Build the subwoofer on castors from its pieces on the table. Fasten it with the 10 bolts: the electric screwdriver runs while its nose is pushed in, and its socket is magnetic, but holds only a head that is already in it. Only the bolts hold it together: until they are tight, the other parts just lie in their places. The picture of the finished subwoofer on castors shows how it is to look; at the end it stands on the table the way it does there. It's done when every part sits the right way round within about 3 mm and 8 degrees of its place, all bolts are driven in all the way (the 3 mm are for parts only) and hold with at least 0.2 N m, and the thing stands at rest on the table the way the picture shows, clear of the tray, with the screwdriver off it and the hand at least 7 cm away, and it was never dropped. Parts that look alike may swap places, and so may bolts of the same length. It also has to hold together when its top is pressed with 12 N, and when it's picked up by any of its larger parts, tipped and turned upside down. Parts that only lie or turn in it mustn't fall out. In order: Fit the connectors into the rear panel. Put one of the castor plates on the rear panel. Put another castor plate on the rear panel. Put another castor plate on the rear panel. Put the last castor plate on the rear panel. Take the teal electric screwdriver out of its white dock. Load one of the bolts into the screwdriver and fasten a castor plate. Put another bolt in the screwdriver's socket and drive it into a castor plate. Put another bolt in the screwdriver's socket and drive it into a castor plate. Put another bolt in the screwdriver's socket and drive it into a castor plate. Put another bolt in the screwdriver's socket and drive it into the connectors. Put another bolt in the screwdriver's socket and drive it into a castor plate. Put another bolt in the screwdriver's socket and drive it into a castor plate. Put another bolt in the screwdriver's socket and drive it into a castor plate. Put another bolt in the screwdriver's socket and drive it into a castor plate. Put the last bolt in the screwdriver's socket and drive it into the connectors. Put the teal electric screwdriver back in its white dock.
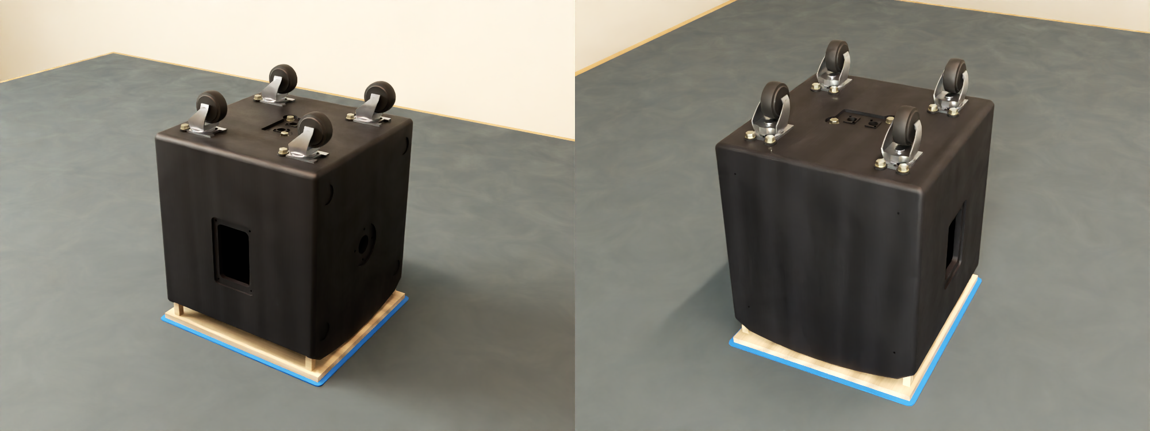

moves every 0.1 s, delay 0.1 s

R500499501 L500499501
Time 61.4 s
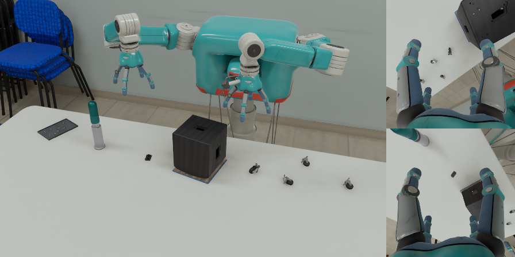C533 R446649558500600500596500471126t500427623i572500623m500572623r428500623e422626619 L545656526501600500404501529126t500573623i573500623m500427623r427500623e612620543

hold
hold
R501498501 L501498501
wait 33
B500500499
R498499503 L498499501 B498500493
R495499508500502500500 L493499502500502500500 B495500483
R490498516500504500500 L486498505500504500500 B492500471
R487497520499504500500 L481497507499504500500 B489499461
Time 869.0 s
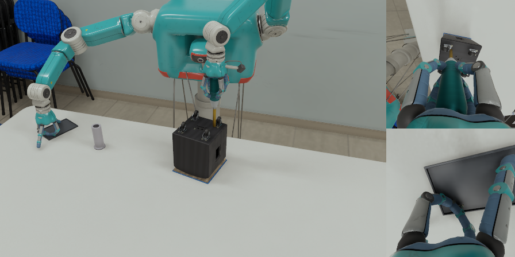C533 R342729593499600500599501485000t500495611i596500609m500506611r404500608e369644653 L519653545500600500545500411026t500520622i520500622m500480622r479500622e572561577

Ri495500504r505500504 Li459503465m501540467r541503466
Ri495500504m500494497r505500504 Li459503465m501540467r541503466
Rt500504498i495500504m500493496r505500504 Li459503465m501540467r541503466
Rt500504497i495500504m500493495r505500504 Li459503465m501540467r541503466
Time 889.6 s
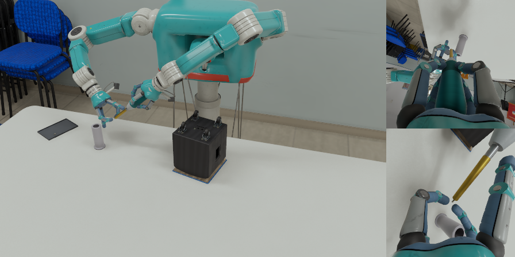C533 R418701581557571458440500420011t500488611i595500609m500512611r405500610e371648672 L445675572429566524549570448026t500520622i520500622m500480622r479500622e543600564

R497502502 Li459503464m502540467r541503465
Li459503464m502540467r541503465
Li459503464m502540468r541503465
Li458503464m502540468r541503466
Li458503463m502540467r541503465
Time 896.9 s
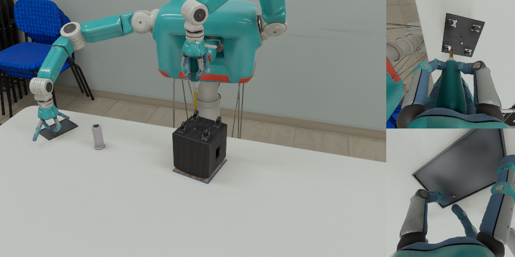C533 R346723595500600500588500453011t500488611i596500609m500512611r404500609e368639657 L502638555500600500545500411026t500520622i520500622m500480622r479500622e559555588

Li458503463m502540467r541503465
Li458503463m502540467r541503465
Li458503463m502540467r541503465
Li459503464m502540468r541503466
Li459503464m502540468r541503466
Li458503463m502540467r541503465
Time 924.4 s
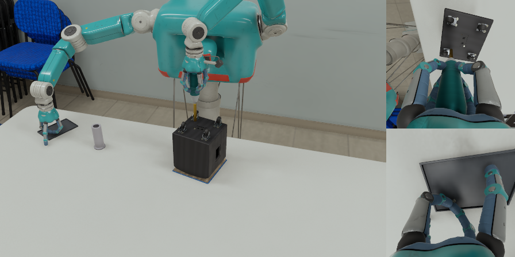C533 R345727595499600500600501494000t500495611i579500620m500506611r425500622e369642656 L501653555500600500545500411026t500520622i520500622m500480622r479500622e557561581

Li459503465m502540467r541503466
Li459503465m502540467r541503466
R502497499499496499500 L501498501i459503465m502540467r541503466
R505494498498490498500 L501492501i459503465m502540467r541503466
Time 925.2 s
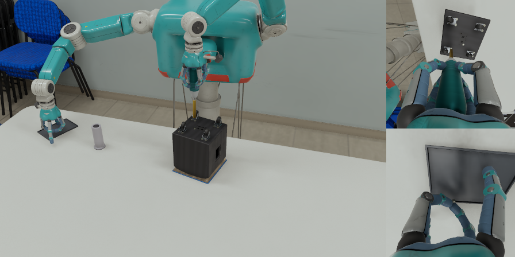C533 R350723594504600496597497526000t500495611i576500622m500506611r425500622e368638659 L500645555499600500544501410026t500520622i520500622m500480622r479500622e560558583

R519483498493466497500 L490493504502503506500i459503464m502540467r541503465
R519483497492466497500 L489501504503504507500i458503464m502540467r541503465
R519483496492466498500 L488503505503504508500i458503463m502540466r541503465
R519483496491465498500 L487502505502504508500i458503463m502540466r541503465
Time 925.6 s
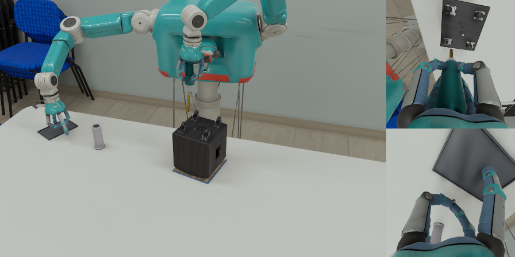C533 R359716593512599490571498570000t500495611i576500622m500506611r425500622e367633662 L496643557490599504540508408026t500520622i520500622m500480622r479500622e562560581

R519483497491466499500 L487503505501504508500i458503464m502540467r541503465
R519483497490466499500t500507495 L488504505501504508500i459503464m502540467r541503465
R519482496489466500500 L488503505502504508500i458503464m502540467r541503465
R520483496488467500500 L488502505502504508500i458503463m502540466r541503465
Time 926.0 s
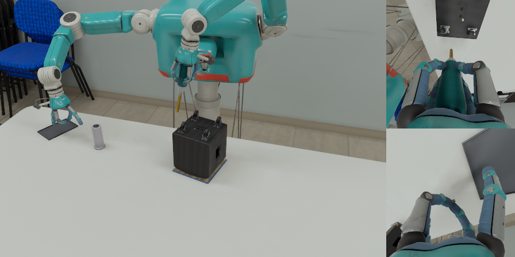C533 R367709591520597485527509596000t500495611i576500622m500506611r425500622e367629665 L490646559479597507532514406026t500520622i520500622m500480622r479500622e563563577

R519482496488467501500 L487503505502504509500i458503463m502540466r541503465
R518483496487467501500 L487504506501504509500i459503464m502540466r541503465
R518483496486467502500 L488503505501504508500i459503464m502540467r541503465
R519484497486467502500 L488503505501504508500i458503464m502540467r541503465
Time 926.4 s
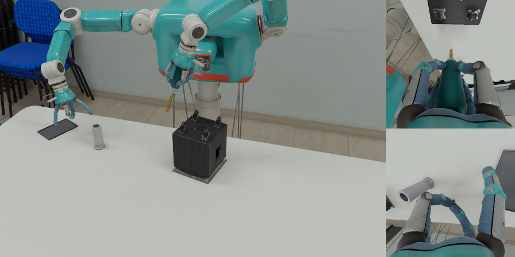C533 R376702589528594479478528594000t500495611i576500622m500506611r425500622e367625667 L484648561467594511524520405026t500520622i520500622m500480622r479500622e564567573

R520486497486468503500 L488503505501503508500i458503463m502540466r541503465
R522488497485469503500 L487504505501503508500i458503463m502540466r541503465
R523492498484469503500 L487504506501504509500i459503464m502540466r541503465
R524496497483469504500 L487504506501504509500i459503464m502540467r541503465
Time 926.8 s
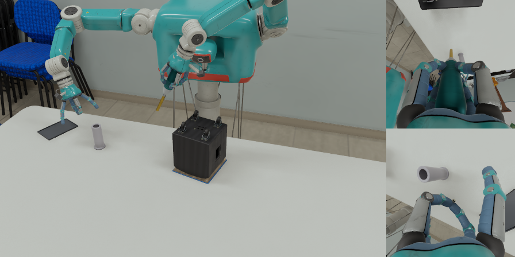C533 R385697587535590474437543565000t500495611i576500622m500506611r425500622e367625669 L477651562456589515517524404026t500520622i520500622m500480622r479500622e564572569

R524498496482469505500 L488503505500503508500i459503464m502540467r541503465
R524498496482470505500 L488503505500503508500i458503464m502540467r541503465
R524498496481471505500 L487503506500504509500i458503464m502540467r541503465
R525499496481471506500 L487503506501504509500i459503464m502540466r541503465
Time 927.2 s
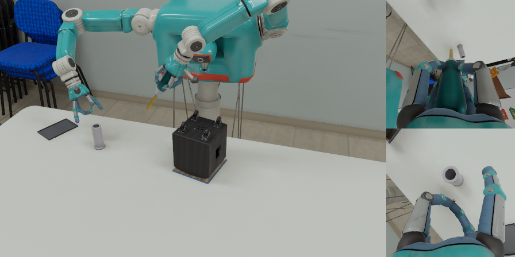C533 R396697585543585468415549517000t500495611i576500622m500506611r425500622e368630671 L472653565446583518508526404026t500520622i520500622m500480622r479500622e564577565

R525499496481471507500 L488502505501503509500i459503464m502540466r541503465
R525499496480472507500 L488502504500503509500i459503464m502540467r541503465
R524499496479472507500 L487503505500503508500i458503464m502540467r541503465
R524499496478473508500 L487504506500503508500i458503464m502540467r541503466
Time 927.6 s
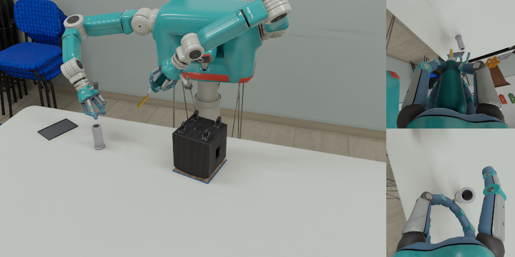C533 R407697583549579464414538466000t500495611i576500622m500506611r425500622e369638672 L466655566437575521500527404026t500520622i520500622m500480622r479500622e564584561

R524499496478474508500 L485507506499502508500i459503464m502540466r541503465
R523500496479475508500 L482511506500502507500i459503464m502540466r541503465
R519501496482480507500 L477516508500502504500i459503464m502540466r541503465
R514504498486485505500 L474521509500501502500i459503464m502540467r541503466
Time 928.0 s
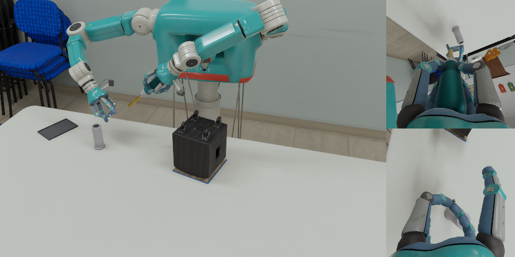C533 R417698581555573459432511428000t500495611i576500622m500506611r425500622e371647672 L458660569430568524493527404026t500520622i520500622m500480622r479500622e559593559

R508505500492491503500 L475521510i459503464m502540467r541503466
R503505501497496501500 L479518509i458503464m502540467r541503466
L486512506i459503464m502540467r541503465
R501500501500500500500 L493506504i459503464m502540466r541503465
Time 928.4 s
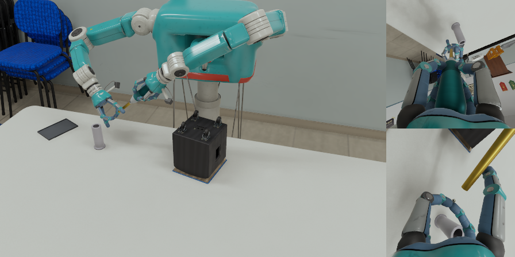C533 R420700581557571458441501420000t500495611i576500622m500506611r425500622e372650672 L448669572430567524492527404026t500520622i520500622m500480622r479500622e549601560

L497500502i459503464m502540466r541503465
R500498501 Li459503464m502540467r541503466
Li459503464m502540467r541503466
Li459503464m502540467r541503466
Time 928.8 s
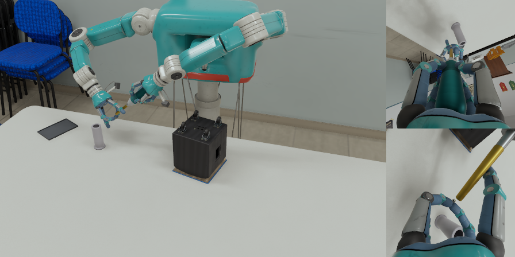C533 R419700581557571458440501420000t500495611i576500622m500506611r425500622e372650672 L446671573430567524493527404026t500520622i520500622m500480622r479500622e548601561

Li459503464m502540467r541503466
Li459503464m502540467r541503466
Li459503464m502540467r541503466
Li459503464m502540467r541503466
Li459503464m502540467r541503466
Li459503464m502540467r541503466
Li459503464m502540467r541503466
Li459503464m502540467r541503466
Li459503464m502540467r541503466
Li459503464m502540467r541503466
Li459503464m502540467r541503466
Li459503464m502540467r541503466
Li459503464m502540467r541503466
Li459503464m502540467r541503466
Li459503464m502540467r541503466
Li459503464m502540467r541503466
Li459503464m502540467r541503466
Li459503464m502540467r541503466
Li459503464m502540467r541503466
Li459503464m502540467r541503466
Li459503464m502540467r541503466
Li459503464m502540467r541503466
Li459503464m502540467r541503466
Li459503464m502540467r541503466
L501499500i459503464m502540467r540503466
L501501498i459503464m502540467r540503466
L500503497i458503464m502540467r541503466
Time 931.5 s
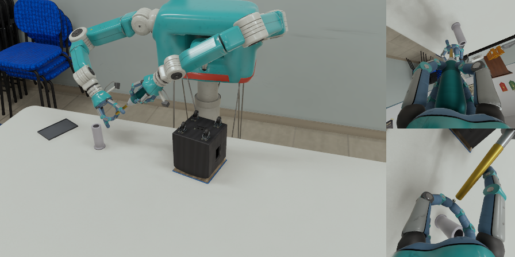C533 R419700581557571458440501420000t500495611i576500622m500506611r425500622e372650672 L446671573430567524493527404026t500520622i520500622m500480622r479500622e548602561

L499505498i458503464m502540467r541503466
L498504500i459503464m502540467r540503466
R500497501 L499502501i459503464m502540467r540503466
L499499501i459503464m502540467r540503466
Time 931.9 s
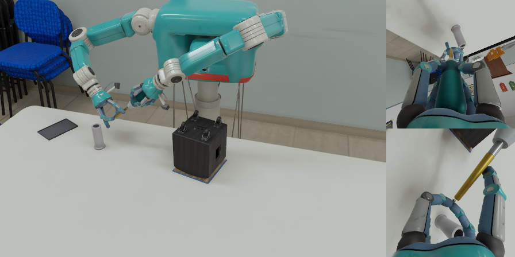C533 R419700581557571458440501420000t500495611i576500622m500506611r425500622e372650672 L446674572430567524493527404026t500520622i520500622m500480622r479500622e547604560

L500498500i458503464m502540467r540503466
Li458503464m502540467r540503466
Li459503464m502540467r540503466
Li459503464m502540467r540503466
Li459503464m502540467r540503466
Li458503464m502540467r540503466
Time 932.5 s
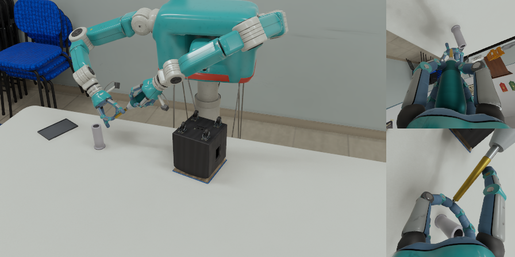C533 R419700581557571458440501420000t500495611i576500622m500506611r425500622e372650672 L445674572430567524493527404026t500520622i520500622m500480622r479500622e547605560

Li458503464m502540467r540503466
Li459503464m502540467r540503466
L500498501i459503464m502540467r540503466
Rm500488489 Li459503464m502540467r540503466
L500498501i458503464m502540467r540503466
L500498501500499500500i458503464m502540467r540503466
L500498501504495499500i459503464m502540467r540503466
L499498501510491497500i459503464m502540467r540503466
L500498501513488496500i459503464m502540467r540503466
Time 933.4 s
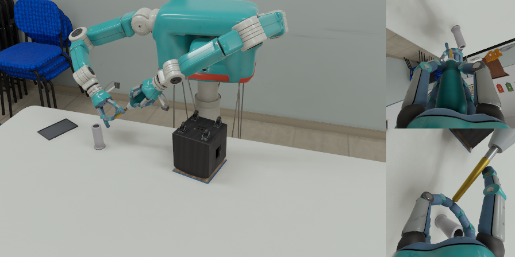C533 R419700581557571458440501420000t500495611i576500622m500506611r425500622e372650672 L445674572430567524500534406026t500520622i520500622m500480622r479500622e547604561

L500498501514487495500i459503464m502540467r540503466
L500498501513487495500i459503464m502540467r540503466
L500498501513487496500i458503464m502540467r540503466
L500498501514487496500i458503464m502540467r540503466
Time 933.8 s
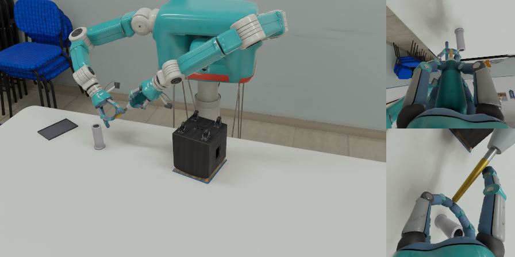C533 R419700581557571458440501420000t500495611i576500622m500506611r425500622e372650672 L445675572429567524520551417026t500520622i520500622m500480622r479500622e546603562

L500498500514487496500i459503464m502540467r540503466
L500498501513487496500i459503464m502540467r540503466
L500498501513487495500i459503464m502540467r540503466
L500498501513487495500i459503464m502540467r540503466
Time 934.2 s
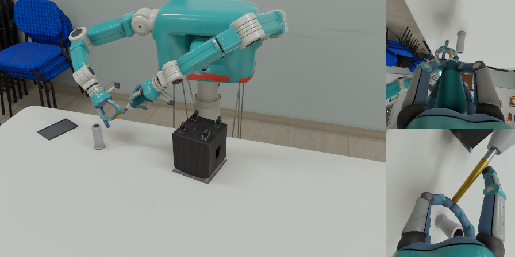C533 R419700581557571458440501420000t500495611i576500622m500506611r425500622e372650672 L445675572429566524539565435026t500520622i520500622m500480622r479500622e545601562

L500498501513487496500i458503464m502540467r540503466
L500498501514487496500i458503464m502540467r540503466
R501498500 L500498501514487496500i459503464m502540467r541503466
L500497501513487496500i459503464m502540467r541503466
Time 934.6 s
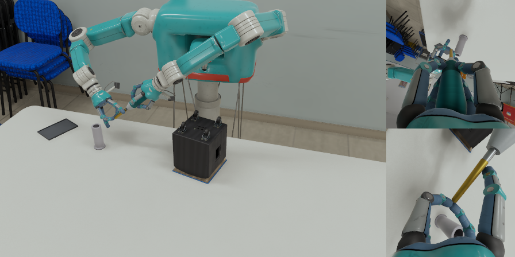C533 R419700581557571458440501420000t500495611i576500622m500506611r425500622e372650672 L445675572429566523554573459026t500520622i520500622m500480622r479500622e544600563

L501498501513488496500i458503464m502540467r541503466
L500498501509492497500i458503464m502540467r541503466
Li458503464m502540467r541503466
Li458503464m502540467r541503466
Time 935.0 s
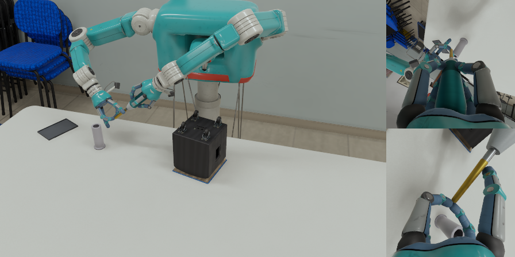C533 R419700580557571458440501420000t500495611i576500622m500506611r425500622e372650672 L445675572429566523561575476026t500520622i520500622m500480622r479500622e543599564

Li458503464m502540467r541503466
Li458503464m502540467r541503466e496495504
Li458503464m502540467r541503466
Li458503464m502540467r540503466
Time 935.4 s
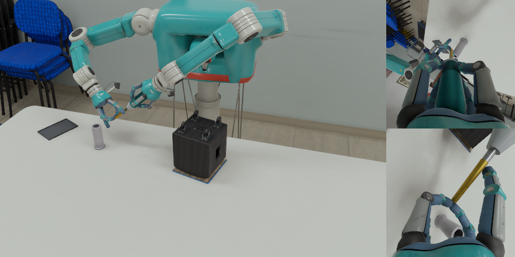C533 R419700580557571458440501420000t500495611i576500622m500506611r425500622e372650672 L445675572429566523561575475026t500520622i520500622m500480622r479500622e542598565

Li458503464m502540467r541503466
L501498501499500500500i458503464m502540467r541503466
L500498501497502501500i458503464m502540467r541503466
L500498501494505502500i458503463m502540467r540503466
L500498501492509503500i459503464m502540467r540503466
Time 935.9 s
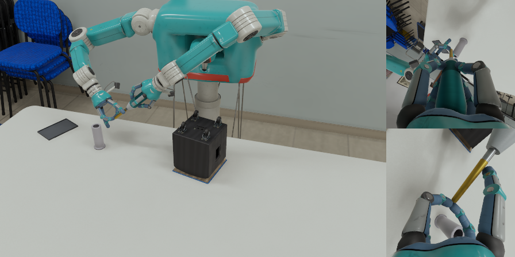C533 R419700581557571458440501420000t500495611i576500622m500506611r425500622e372650672 L445675572429566523560575471026t500520622i520500622m500480622r479500622e542598565

L500498501489511504500i459503464m502540467r541503466
L500498500487512504500i458503464m502540467r540503466
L500498501490510503500i458503463m502540467r540503466
L500497501495505502500i458503464m502540467r540503466
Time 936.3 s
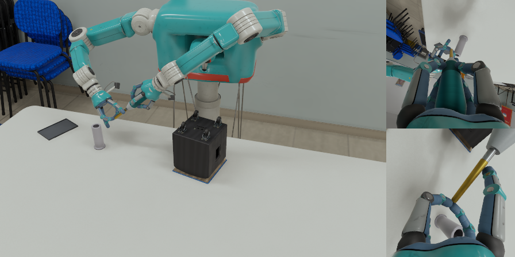C533 R419700580557571458440501420000t500495611i576500622m500506611r425500622e372650672 L445675572429566524550571450026t500520622i520500622m500480622r479500622e543599564

Li459503464m502540467r540503466
Li458503464m502540467r540503466
Li458503464m502540467r540503466
Li458503464m502540467r540503466
Li458503464m502540467r540503466
Li458503464m502540467r540503466
R501499501t500505496m500490492 Li458503464m502540467r540503466
Rt500502499m500496498 Li458503464m502540467r540503466
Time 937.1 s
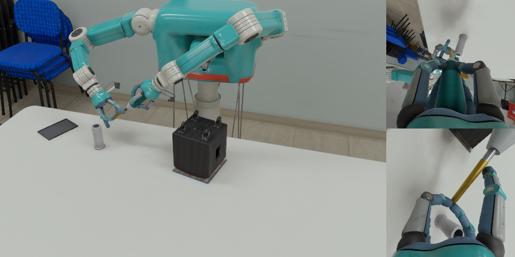C533 R420700580557571458440501420000t500495611i576500622m500506611r425500622e372650672 L445675572429566524548570448026t500520622i520500622m500480622r479500622e543599564

Rt500499500m500501500 Li458503464m502540467r540503466
Rt500498500m500502500 Li458503464m502540467r540503466
Rt500496500m500504500 Li459503464m502540467r540503466
Rt500495500m500505500 Li459503464m502540467r540503466
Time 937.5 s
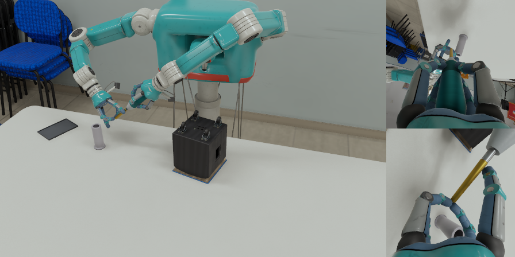C533 R420700581557571458440501420001t500493611i576500622m500508611r425500622e372650672 L445675572429566524548570448026t500520622i520500622m500480622r479500622e543599564

Rt500495500i510500495m500506500r490500495 Li458503464m502540467r540503466
Ri512500493m500504500r486500492 Li458503463m502540467r540503466
Rt500498500i511500493m500501500 Li458503463m502540467r540503466
Ri510500493r490500493 Li459503464m502540467r540503466
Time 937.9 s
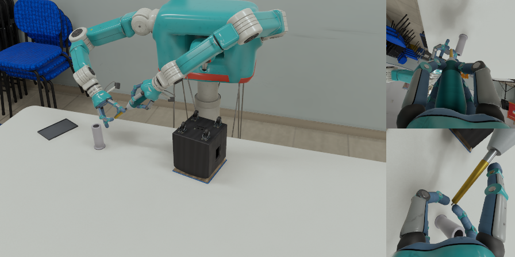C533 R420700581557571458440501420011t500488611i586500616m500513611r413500616e372650672 L445675572429566524548570448026t500520622i520500622m500480622r479500622e543599564

Ri509500493r492500495 Li459503464m502540467r540503466
R499499501i507500494r494500496 Li458503463m502540467r540503466
R498500501r496500497 Li458503463m502540467r540503466
R496501502r498500498 Li458503464m502540467r540503466
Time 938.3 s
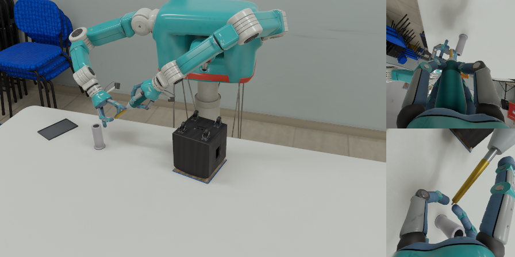C533 R419701581557571458440501420011t500488611i595500609m500512611r405500610e372650672 L445675572429566524548570448026t500520622i520500622m500480622r479500622e543599564

R495503503 Li459503464m502540467r540503466
R495503503r499500499 Li458503464m502540467r540503466
R496502502r497500497 Li458503463m502540467r540503466
Li458503463m502540467r540503466
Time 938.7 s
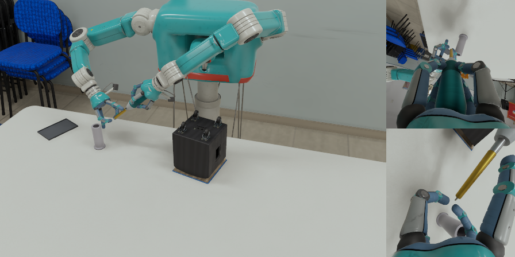C533 R417703581557571458440501420011t500488611i596500609m500512611r406500610e372651673 L445675572429566524548570448026t500520622i520500622m500480622r479500622e543599564

Rr497500497 Li458503464m502540467r540503466
Li459503464m502540467r540503466
Li458503464m502540467r540503466
Li458503463m502540467r540503466
Li458503463m502540467r540503466
Li458503464m502540467r540503466
Li459503464m502540467r540503466
Li458503463m502540467r540503466
Li458503463m502540467r540503466
Li458503463m502540467r540503466
Li459503464m502540467r540503466
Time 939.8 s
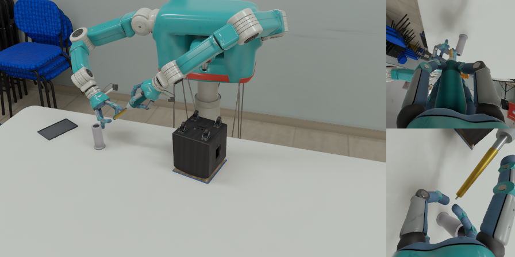C533 R417703581557571458440501420011t500488611i596500609m500512611r406500610e372651673 L445675572429566524548570448026t500520622i520500622m500480622r479500622e543599564

Li459503464m502540467r540503466
Li458503463m502540467r540503466
Li458503463m502540467r540503466
Li458503463m502540467r540503466
Li459503464m502540467r540503466
Li459503464m502540467r540503466
Li458503463m502540467r540503466
L502497500i458503463m502540467r540503466
R499499501 L506493499i458503463m502540467r540503466
R498499501 L511488497i459503464m502540467r540503466
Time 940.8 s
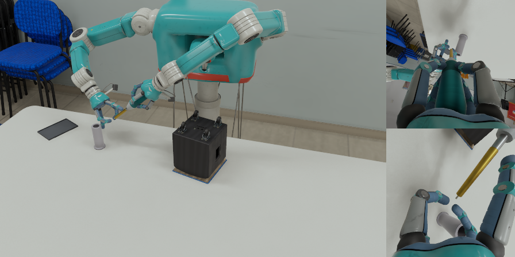C533 R417703581557571458440501420011t500488611i596500609m500512611r406500610e372651673 L446674571429566524548570448026t500520622i520500622m500480622r479500622e544599564

R497498502 L519480494i459503464m502540467r540503466
R496497503501501501500 L526475491499501499500i458503463m502540467r540503466
R495494503506504502500 L533471487497502496500i458503463m502540467r540503466
R494491504510508503500 L537470485494503493500i459503464m502540467r540503466
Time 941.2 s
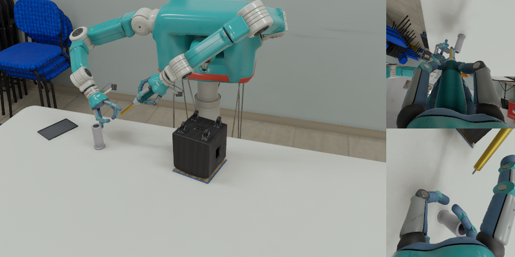C533 R415702582555573460438503421011t500488611i596500609m500512611r406500610e371648673 L456665568431568523549568446026t500520622i520500622m500480622r479500622e554589563

R493486505515512505500 L539472483491505489500i459503464m502540467r540503466
R493482505519515506500 L541475482489507486500i458503463m502540467r540503466
R492481506520517507500 L542477481488508484500i458503463m502540467r540503466
R492481506519519508500 L543478480488508482500i459503464m502540467r540503466
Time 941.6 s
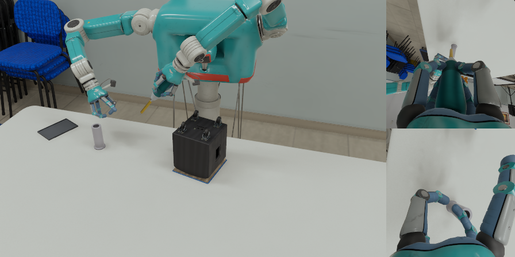C533 R411695585538588472420515442011t500488611i596500608m500512611r406500610e368636668 L477654559450585516555546430026t500520622i520500622m500480622r479500622e560571571

R492481506518520509500 L542478479489509482500i459503464m502540467r540503466
R493480506518521510500 L542477478490509482500i458503464m502540467r540503466
R493481505517521511500 L542479478490509482500i458503463m502540467r540503466
R492481505515521511500 L542479479491510482500i458503463m502540467r540503466
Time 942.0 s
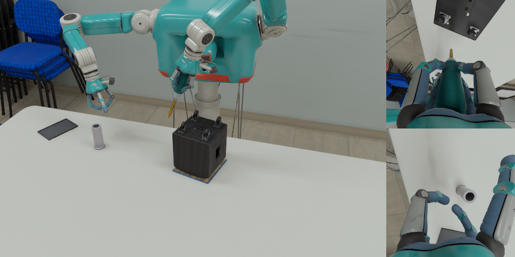C533 R407689587519597485406514469011t500488611i596500608m500512611r406500610e367630660 L493647550473596509554523419026t500520622i520500622m500480622r479500622e562561579

R492482506513520511500 L539479480492510482500i459503464m502540467r540503466e506491507
R493484505511518511500 L535481482493509484500i459503464m502540467r540503466e510497500
R496489503507513509500 L527486486494506488500i458503463m502540467r540503466
R497493502504508506500 L518490491496504492500i458503463m502540467r540503466e506500498
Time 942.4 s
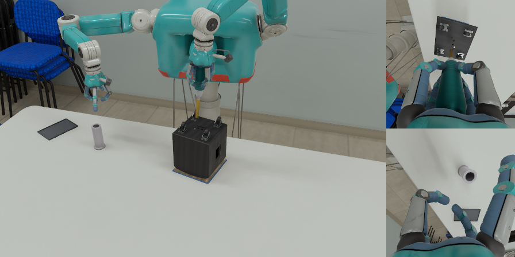C533 R404683589501600498400501496011t500488611i596500608m500512611r406500610e367629652 L509641543496600502547503412026t500520622i520500622m500480622r479500622e565559581

R499495502502504502500 L508493497498502495500i458503463m502540467r540503466
R500497501 Li458503463m502540467r540503466
R500498501500500500500 Li458503463m502540467r540503466
L500497501i458503463m502540467r540503466
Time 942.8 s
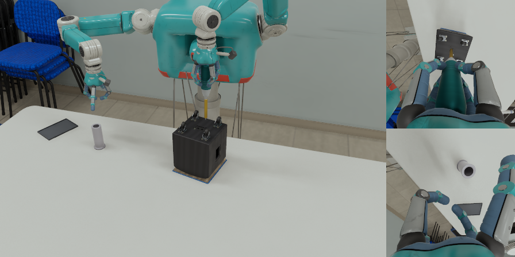C533 R403682589499600500400499500011t500488611i596500608m500512611r406500610e367629651 L511640542500600500545500411026t500520622i520500622m500480622r479500622e566559580

Li458503463m502540467r540503466
Li458503463m502540467r540503466
Li458503463m502540467r540503466
Li458503463m502540467r540503466
Li458503463m502540467r540503466
Li458503463m502540467r540503466
Li458503463m502540467r540503466
Li458503463m502540467r540503466
Li458503463m502540467r540503466
Li458503463m502540467r540503466
Li458503463m502540467r540503466
Li458503463m502540467r540503466
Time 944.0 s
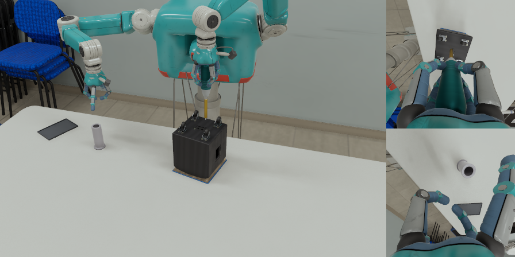C533 R403682589499600500400499500011t500488611i596500608m500512611r406500610e367629651 L511640542500600500545500411026t500520622i520500622m500480622r479500622e566559580

Li458503463m502540467r540503466
Li458503463m502540467r540503466
Li458503463m502540467r540503466
L500499502i458503463m502540467r540503466
L500503503i458503463m502540467r540503466
L500507503i458503463m502540467r540503466
